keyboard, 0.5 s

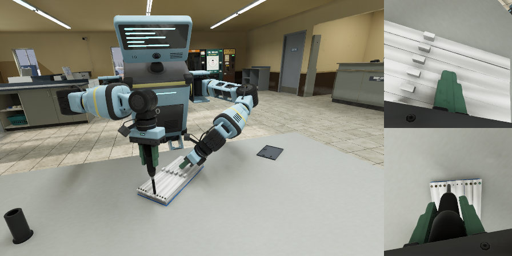R -157 310 568, -1 100 -6, -93 1 36, 34. L -62 431 743, -66 69 29, 42 1 91, 0. Base. Camera 474, -1 32 95, 100 4 0

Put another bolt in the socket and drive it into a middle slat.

R> a2 f1 x34
